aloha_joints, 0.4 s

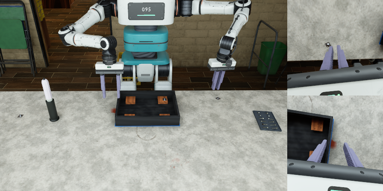R joints 70 37 -72 95 -114 91 -126, 532 -178 112, 18 0 -98, 0 -100 0, 59. L joints 107 67 -124 103 96 -72 -140, 417 373 86, -6 -4 -100, 14 -99 3, 14. Torso joints 349. Base. Camera 1538 -31 781, -83 1 -56, 1 100 0
[1.866, 1.173, -2.166, 1.789, 1.680, -1.262, -2.449, 0.11, 1.230, 0.638, -1.249, 1.655, -1.983, 1.593, -2.194, 0.46, 0.349, 0.000, 0.000, 0.000]

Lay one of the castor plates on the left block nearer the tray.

[1.718, 1.103, -2.120, 1.566, 1.792, -1.361, -2.566, 0.11, 1.188, 0.911, -1.167, 1.886, -1.900, 1.624, -2.241, 0.46, 0.348, 0.000, 0.000, 0.000]
